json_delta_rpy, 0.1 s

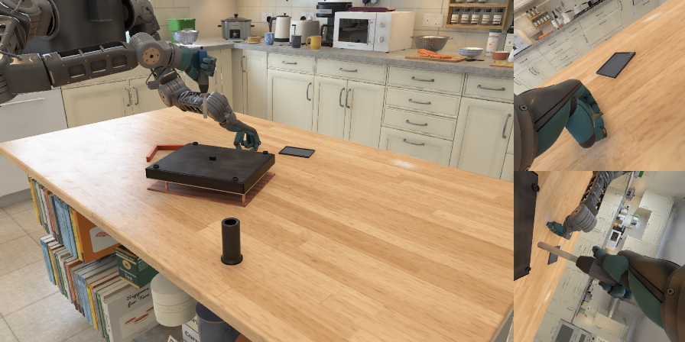R 567 -44 321, 86 40 -31, -43 90 -3, 0, tips 64 97 78, 21 35 78, 6 29 63, -11 32 65. L 529 198 -5, 13 -5 -99, -48 -88 -2, 2, tips 17 -35 106, 18 -59 107, 6 -43 74, -10 -40 66. Base. Camera 1170 -1088 521, -40 84 -38, 90 43 -1

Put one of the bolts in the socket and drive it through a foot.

{"left": {"position": {"x": 0.0, "y": -0.2, "z": -0.6}, "grip": 0.00, "thumb": {"thumb_x": -0.1, "thumb_y": -3.3, "thumb_z": -1.3}, "index": {"index_x": 0.0, "index_y": 2.3, "index_z": -1.2}}}
